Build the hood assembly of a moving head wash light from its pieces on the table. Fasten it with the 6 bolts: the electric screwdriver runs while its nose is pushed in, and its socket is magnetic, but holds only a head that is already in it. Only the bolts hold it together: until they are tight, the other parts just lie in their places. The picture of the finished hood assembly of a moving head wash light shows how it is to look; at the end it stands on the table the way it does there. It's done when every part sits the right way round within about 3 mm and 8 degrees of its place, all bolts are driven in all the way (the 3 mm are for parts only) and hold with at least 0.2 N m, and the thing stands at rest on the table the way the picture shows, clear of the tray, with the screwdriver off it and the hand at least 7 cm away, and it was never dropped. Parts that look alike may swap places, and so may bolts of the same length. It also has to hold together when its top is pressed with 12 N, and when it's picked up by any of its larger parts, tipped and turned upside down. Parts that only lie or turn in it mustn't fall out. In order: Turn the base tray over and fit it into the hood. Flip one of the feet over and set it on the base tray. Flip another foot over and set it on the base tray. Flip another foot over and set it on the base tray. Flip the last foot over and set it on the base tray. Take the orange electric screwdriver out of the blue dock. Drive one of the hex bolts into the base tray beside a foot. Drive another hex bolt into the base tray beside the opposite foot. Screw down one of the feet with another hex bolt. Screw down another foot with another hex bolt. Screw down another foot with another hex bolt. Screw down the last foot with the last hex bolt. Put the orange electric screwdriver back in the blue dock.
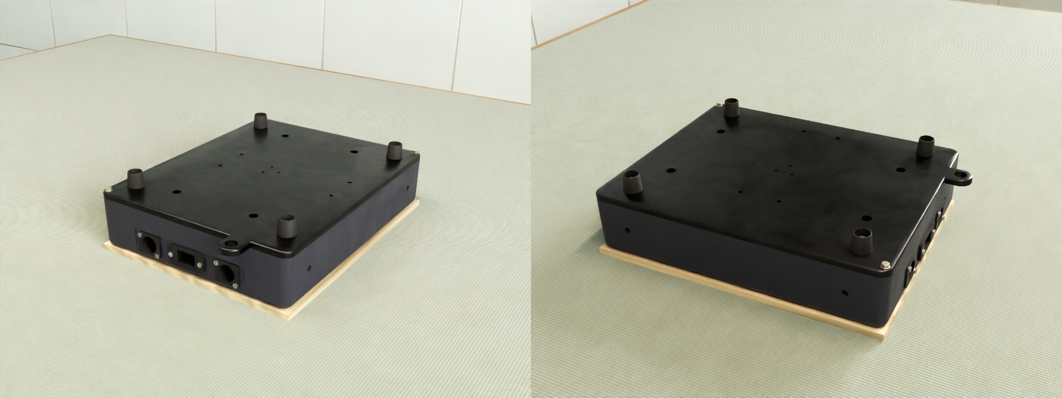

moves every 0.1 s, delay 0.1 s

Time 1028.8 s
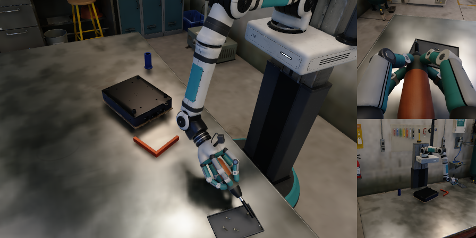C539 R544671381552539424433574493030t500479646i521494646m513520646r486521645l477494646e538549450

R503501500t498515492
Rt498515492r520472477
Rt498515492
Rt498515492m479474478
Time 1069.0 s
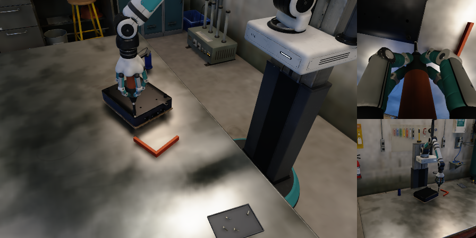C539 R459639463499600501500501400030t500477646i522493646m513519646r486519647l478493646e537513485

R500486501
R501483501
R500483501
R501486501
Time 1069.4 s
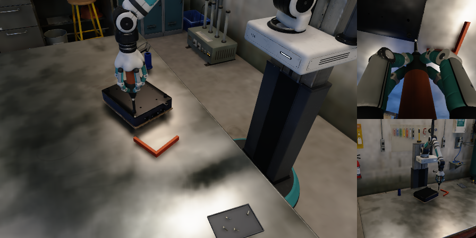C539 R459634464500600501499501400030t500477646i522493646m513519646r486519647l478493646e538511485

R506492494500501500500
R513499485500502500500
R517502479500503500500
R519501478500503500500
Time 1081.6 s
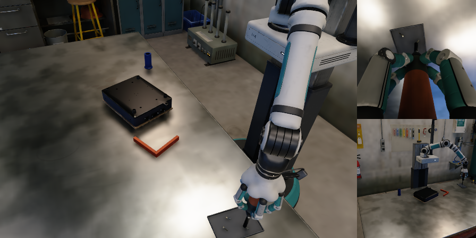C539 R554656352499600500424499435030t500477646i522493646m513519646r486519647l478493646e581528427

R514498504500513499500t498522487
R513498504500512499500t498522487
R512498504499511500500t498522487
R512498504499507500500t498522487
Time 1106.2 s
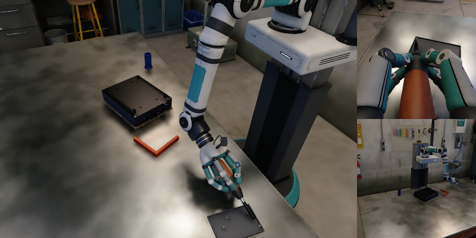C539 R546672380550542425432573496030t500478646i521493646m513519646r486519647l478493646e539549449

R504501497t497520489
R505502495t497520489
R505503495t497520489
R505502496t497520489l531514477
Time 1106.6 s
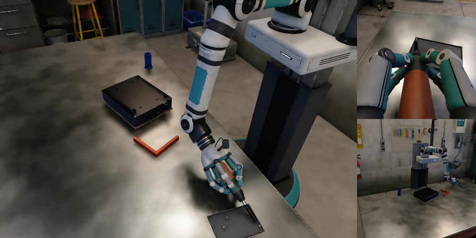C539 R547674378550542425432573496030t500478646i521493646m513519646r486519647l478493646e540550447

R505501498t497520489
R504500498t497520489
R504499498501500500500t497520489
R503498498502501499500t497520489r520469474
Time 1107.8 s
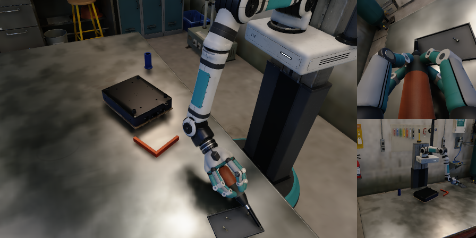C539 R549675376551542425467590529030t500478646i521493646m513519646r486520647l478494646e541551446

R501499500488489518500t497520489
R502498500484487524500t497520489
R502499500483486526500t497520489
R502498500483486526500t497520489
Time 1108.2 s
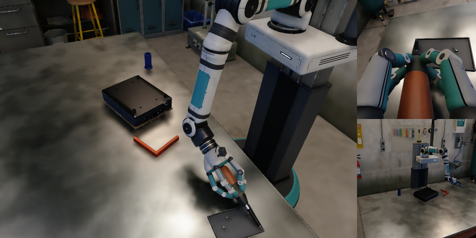C539 R549675376551542425443582507030t500478646i521493646m513519646r486520647l478493646e541551446

R501499500483486526500t497520489
R502499500484486526500t497520489l531514477
R502499500484486526500t497520489
R502498500486488523500t497520489
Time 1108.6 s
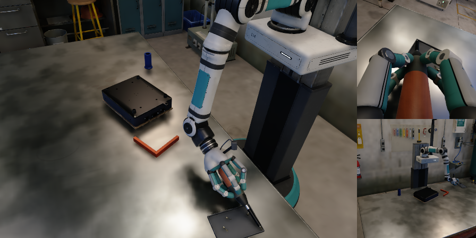C539 R549674376550542424417549473030t500478646i521494646m513519646r486519647l478493646e541551446

R502498500489490518500t497520489
R502497501493494511500t497520489
R500496502t497520489i478506488
R499495503501500499500t497520489
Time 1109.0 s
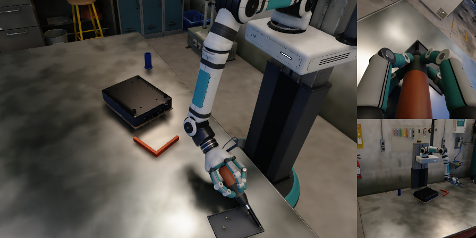C539 R549674376549542424413530460030t500478646i521493646m513519646r486519647l478493646e542551446

R497494505504502495500t497520489
R496493506508506489500t497520489
R494493507511509484500t497520488
R493494507513510481500t497520488
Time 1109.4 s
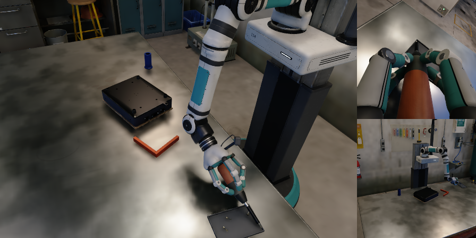C539 R547672378550543424416547471030t500478646i521493646m513519646r486519647l478493646e541548447

R493494508513511480500t497520488
R495495508512510482500t497520489
R496496507510508485500t497520489
R497497505506505491500t497520488
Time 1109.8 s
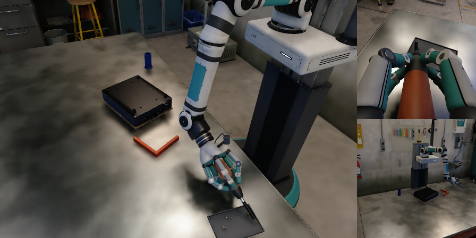C539 R545671381550543425429570493030t500478646i521493646m513519646r486519647l478494646e539547449

Rt497520488
Rt497520488i477507487
Rt497520489
Rt497520489
Rt497520489
Rt497520488
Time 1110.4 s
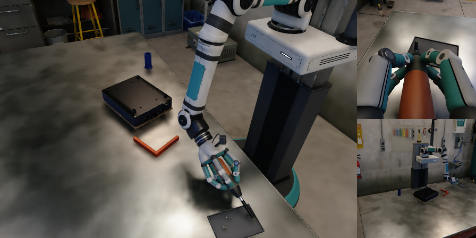C539 R544671381550543425431572496030t500478646i521493646m513519646r486519647l478494646e539547450

Rt497520488
Rt497520488
Rt497520488
Rt497520489
Rt497520489
Rt497520489
Rt497520488
Rt497520488
Rt497520488l531513477
Rt497520489
Rt497520489
Rt497520488
Rt497520488
Rt497520488
Rt497520489
Rt497520489
Rt497520489
Rt497520488
Rt497520488
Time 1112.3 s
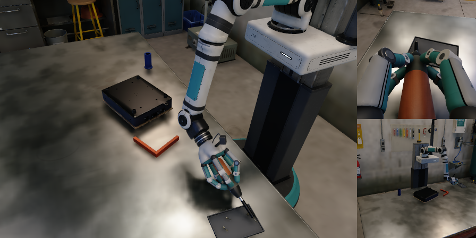C539 R544671381550543425431572496030t500478646i521493646m513519646r486519647l478494646e539547450

Rt497520488
Rt497520489r520468473
Rt497520489
Rt497520489
Rt497520488
Rt497520488
Rt497520488
Rt497520489
Rt497520489
Rt497520489
Rt497520488
Rt497520488
Rt497520488
Rt497520489
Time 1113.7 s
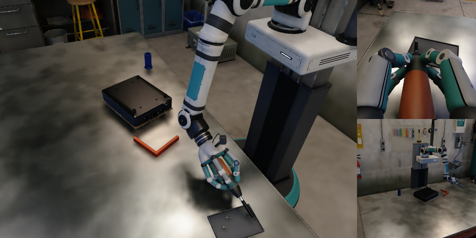C539 R544671381550543425431572496030t500478646i521493646m513519646r486519647l478494646e539547450

Rt497520489
Rt497520489
Rt497520489
Rt497520488
Rt497520488
Rt497520489
Rt497520489
Rt497520489
Rt497520489
Rt497520489
Rt497520489m482478483
Rt497520489
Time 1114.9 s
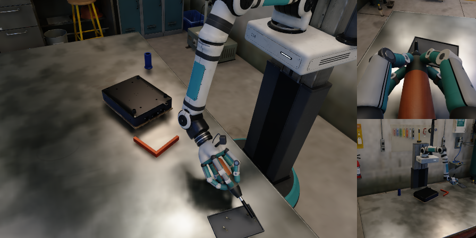C539 R544671381550543425431572496030t500478646i521493646m513519646r486519647l478494646e539547450

Rt497520489
Rt497520489
Rt497520489m481478482l532513477
Rt497520489
Rt497520489l531513477
Rt497520489l531513478
Rt497520489
Rt497520489l531513477
Rt497520489
Rt497520489
Rt497520489
Rt497520489
Rt497520489
Rt497520489
Rt497520489
Rt497520489
Rt497520489
Rt497520489
Rt497520489
Rt497520489
Rt497520489
Rt497520489
Rt497520489
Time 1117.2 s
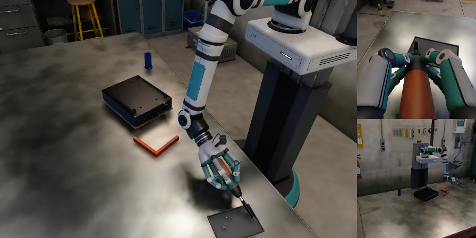C539 R544671381550543425431572496030t500478646i522493646m513519646r486519647l478494646e539547450

Rt497520489
Rt497520489i477508487l531512478
Rt497520489
Rt497520489
Rt497520489
Rt497520489r520469473
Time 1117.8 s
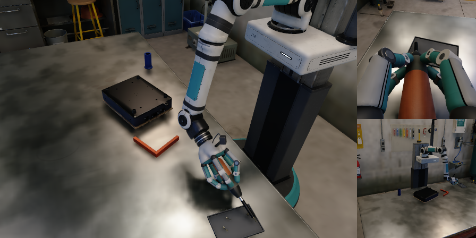C539 R544671381550543425431572496030t500478646i522494646m513519646r486519647l478493646e539547450

Rt497520489
Rt497520489i477507487
Rt497520489l531513477
Rt497520489
Rt497520489l531513478
Rt497520489
Rt497520489
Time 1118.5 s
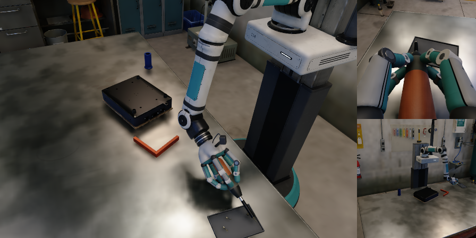C539 R544671381550543425431572496030t500478646i522493646m513519646r486519647l478493646e539547450

Rt497520489
Rt497520489
Rt497520489
Rt497520489
Rt497520489
Rt497520489
Rt497520489
Rt497520489
Rt497520489
Rt497520489
Rt497520489
Rt497520489
Rt497520489
Rt497520489
Rt497520489
Rt497520489
Rt497520489
Rt497520489
R500495502t497520489i476507486
R500490502501500500500t497520489
R499479504502500501500t497520489
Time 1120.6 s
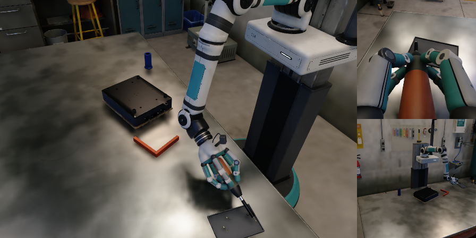C539 R544669381550544425431573496030t500478646i522493646m513519646r486519647l478493646e539545450

R496467507503499503500t497520489
R493459514504499504500t497520489
R489456521505499505500t497520489m481479482
R485461529506500506500t497520489
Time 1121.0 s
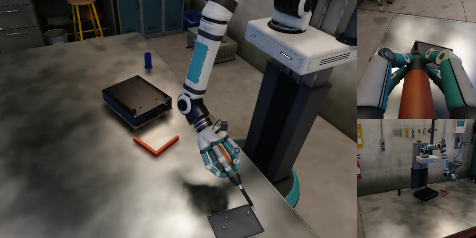C539 R542657385548549428428569499030t500478646i522493646m513519646r486519647l478493646e541533453

R481470536507499506500t497520489
R478479542507499505500t497520489
R475485545507499505500t497520489
R475488546507499505500t497520489
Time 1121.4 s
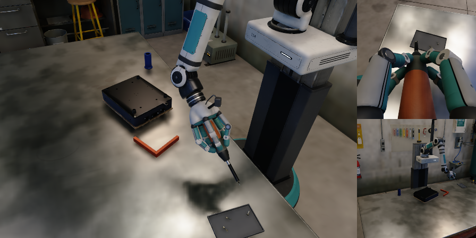C539 R532645403544561434422562506030t500478646i522493646m513519646r486519647l478493646e543515467

R475489546507499506500t497520489
R476489546507499506500t497520489
R476489545507499505500t497520489
R476489544507499505500t497520489
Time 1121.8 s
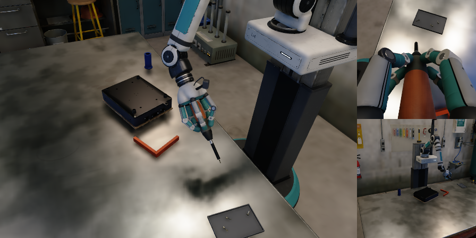C539 R523642420539570440417555510030t500478646i522493646m513519646r486519647l478493646e543509476

R475490544507499506500t497520489
R475491545507499506500t497520489
R475491545507499505500t497520489
R475491545507498505500t497520489i476508486
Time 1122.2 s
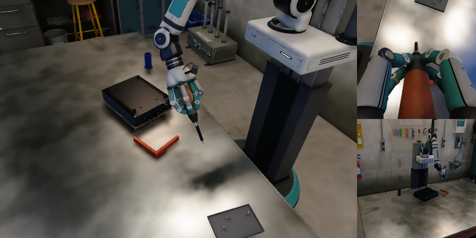C539 R511638441533579449413546515030t500477646i522493646m513519646r486519647l478493646e544503488

R475492545507498506500t497520489
R475493546507499506500t497520489
R476493546507499506500t497520489
R476493545508499505500t497520489
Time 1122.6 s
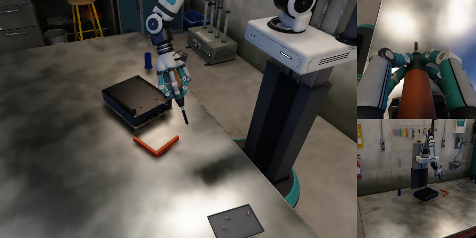C539 R500635460528586457409538517030t500477646i522493646m514519646r486519647l478493646e545501496

R475493545508499505500t497520489r521470474
R475493545508499506500t497520489
R474493545508499506500t497520489m480479482l532513477
R474493544508499506500t497520489
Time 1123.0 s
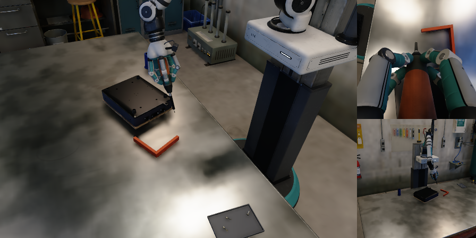C539 R489633479521592467406528519030t500477646i522493646m514519646r486519647l478494646e545500502

R475493545507498506500t497520488l532512477
R476493545507498506500t497520489l531512478
R476494545508499505500t497520489
R475495544508499505500t497520489l532512477
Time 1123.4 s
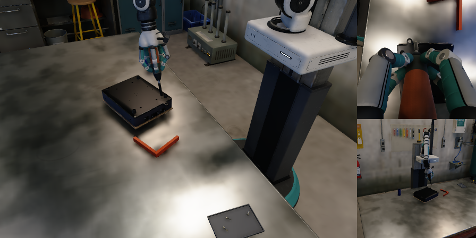C539 R478631498514596477404519519030t500477646i522493646m514519646r486519646l478494646e544501508

R476496544508499506500t497520489i476509485
R477495545508499506500t497520489
R477495545508499506500t497520489
R476496545508498506500t497520489
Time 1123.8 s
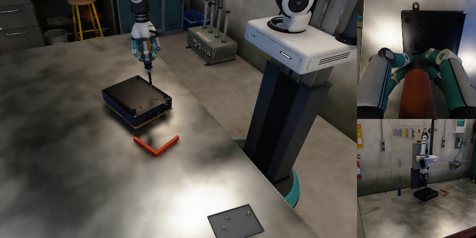C539 R469630514508599487402510520030t500477646i522493646m514519646r486519646l478493646e543503512

R475497545508498505500t497520489
R476498542508499505500t497520489
R479501538507499505500t497520489
R486505528505499504500t497520489r522471474
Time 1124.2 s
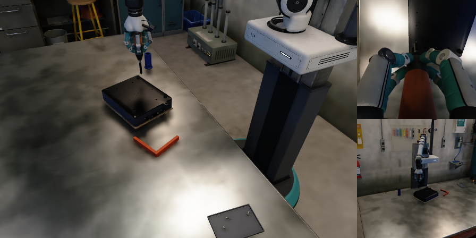C539 R457630535500600499402500518030t500477646i522493646m514519646r486519646l478493646e539509518

R494509515503500502500t497520489i475509485
R499508504t497520489
R501503500501500501500t497520489m479479482
Rt497520489
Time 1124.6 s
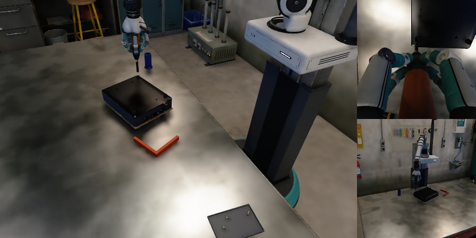C539 R455633539498600501402498517030t500477646i522493647m514519646r486519646l478493646e537511520

Rt497520489
Rt497520489
Rt497520489
Rt497520489
R501497500t497520489
Rt497520489
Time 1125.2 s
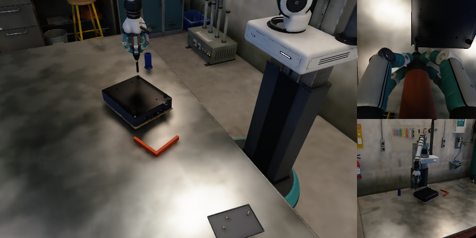C539 R455633539498600502402498517030t500477646i522493647m514519646r486519646l478493646e537511520

Rt497520489l532511478
Rt497520489
Rt497520489i475509484
Rt497520489
Rt497520489r522472475
Rt497520489
Rt497520489
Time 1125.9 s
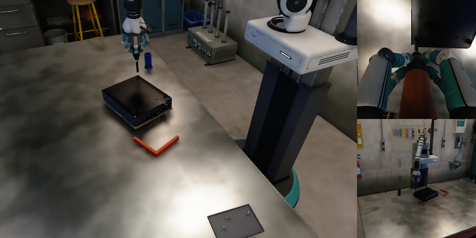C539 R455633539498600502402498517030t500477646i522493647m514519646r486519646l478493646e537511520

Rt497520489
Rt497520489
Rt497520489i474509484r523472475
Rt497520489
Rt497520489
Rt497520489
Rt497520489
Rt497520489
Rt497520489
Rt497520489m478479481
Rt497520489
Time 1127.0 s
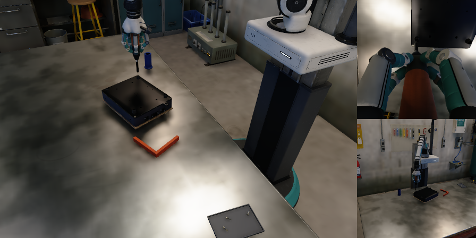C539 R455633539498600502402498517030t500477646i522493647m514519646r486519646l478493646e537511520

Rt497520489i474509483
Rt497520489
Rt497520489l531511478
Rt497520489
Rt497520489
Rt497520489l532511478
Rt497520489
Rt497520489i474510483
Rt497520489r523473475l531511478
Rt497520489
Rt497520489
Rt497520489l532511478
Rt497520489
Rt497520489
Rt497520489
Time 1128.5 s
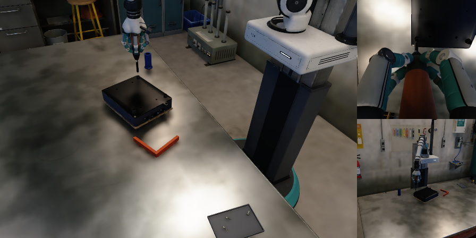C539 R455633539498600502402498517030t500477646i522493647m514519646r486519646l478493646e537511520

Rt497520489
Rt497520489
Rt497520489
Rt497520489
Rt497520489
Rt497520489
Rt497520489l531510479
Rt497520489
Rt497520489l532510478
Rt497520489
Rt497520489m478478481
Rt497520489
Rt497520489r523473476
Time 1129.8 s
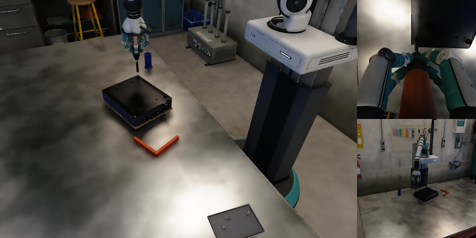C539 R455633539498600502402498517030t500477646i522493647m514519646r486519646l478493646e537511520

Rt497520489
Rt497520489
Rt497520489i473510482
Rt497520489
Rt497520489
Rt497520489l531510479
Rt497520489
Rt497520489
Rt497520489m478478480l532511478
Rt497520489
Rt497520489r524474476l531510479
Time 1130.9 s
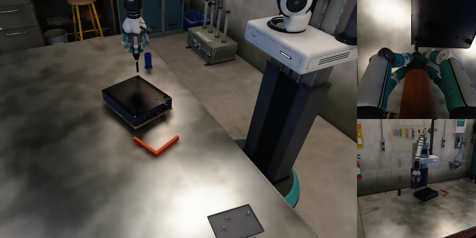C539 R455633539498600502402498517030t500477646i522493646m514519646r487519646l478493646e537511520

Rt497520489
Rt497520489l532510478
Rt497520489
Rt497520489
Rt497520489
Rt497520489
Rt497520489
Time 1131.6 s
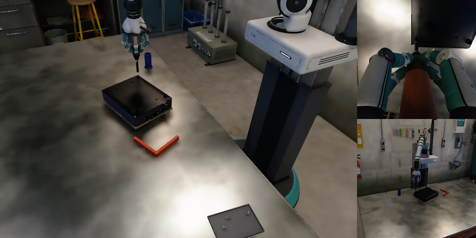C539 R455633539498600502402498517030t500477646i522493647m514519646r487519646l478493646e537511520

Rt497520489m477478480
Rt497520489
Rt497520489l531510479
Rt497520489
Rt497520489i473511481
Rt497520489l532510478
Rt497520489
Rt497520489l531510479
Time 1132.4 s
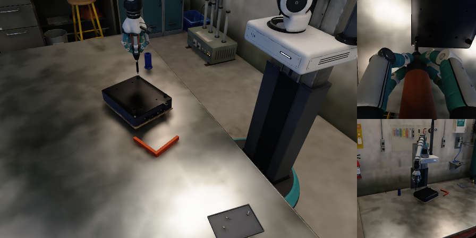C539 R455633539498600502402498517030t500477646i522493646m514519646r487519646l478493646e537511520

Rt497520489
Rt497520489
Rt497520489
Rt497520489
Rt497520489
Rt497520489
Rt497520489
